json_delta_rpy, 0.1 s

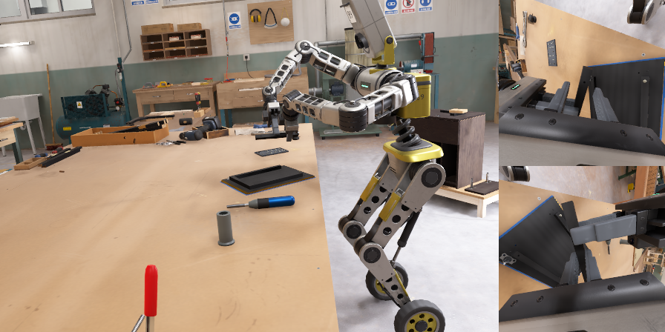R 480 -5 175, 0 72 -69, -2 69 72, 14. L 435 7 174, 2 -69 -72, 0 72 -69, 45. Base. Camera 696 1739 521, -5 -96 -26, -99 8 -8

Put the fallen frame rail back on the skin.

{"right": {"grip": 0.00}, "left": {"grip": 0.04}}
